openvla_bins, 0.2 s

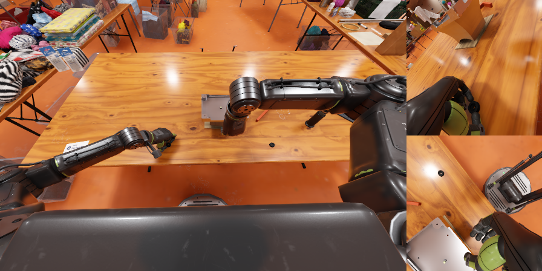R 106 -65 530, -14 -33 93, 23 91 36, 32, tips 14 24 124, 21 70 126, 4 71 125, -13 71 122, -27 73 109. L -175 50 683, 0 52 85, -63 67 -40, 12, tips 18 -28 105, 18 -66 106, 7 -43 70, -10 -40 63, -21 -39 56. Base. Head -1 58. Camera 603, 0 -52 -85

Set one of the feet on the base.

128 128 128 128 128 128 84 128 128 128 128 128 128 128 128 128 128 128 128 128 128 128 128 128 128 128 128 128 21 128 127 128 128 130 128 128 128 127 128 128 127 128 128 127 128 128 128 128 128
